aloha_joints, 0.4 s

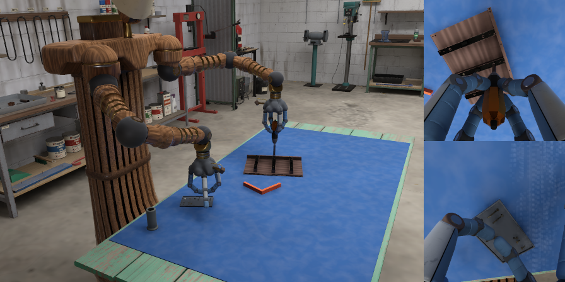R joints 39 82 -115 124 68 -74 -124, 488 -93 50, 0 0 -100, -83 -55 0, 6, tips 0 -13 163, 146 0 157, 0 12 163, -146 0 158. L joints 77 91 -98 109 88 -81 -13, 596 487 198, 1 -1 -100, -70 71 -1, 24, tips 0 21 179, 22 0 178, 0 -23 179, -22 0 178. Torso joints 324. Base. Camera 1338 -1448 866, -48 81 -33, 87 50 -3
[1.347, 1.589, -1.715, 1.903, 1.540, -1.413, -0.233, 0.13, 0.000, 0.021, 0.179, 0.022, 0.000, 0.178, 0.000, -0.023, 0.179, -0.022, 0.000, 0.178, 0.683, 1.425, -2.011, 2.170, 1.188, -1.296, -2.157, 0.03, 0.000, -0.013, 0.163, 0.146, 0.000, 0.157, 0.000, 0.012, 0.163, -0.146, 0.000, 0.158, 0.324, 0.000, 0.000, 0.000]

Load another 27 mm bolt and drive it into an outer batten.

[1.348, 1.587, -1.716, 1.903, 1.537, -1.412, -0.233, 0.05, -0.002, -0.005, 0.163, -0.008, 0.000, 0.159, -0.001, 0.014, 0.154, 0.010, 0.001, 0.157, 0.684, 1.426, -2.011, 2.171, 1.188, -1.296, -2.156, 0.03, 0.000, -0.013, 0.162, 0.146, 0.000, 0.157, 0.000, 0.013, 0.163, -0.146, 0.000, 0.158, 0.323, 0.000, 0.000, 0.000]
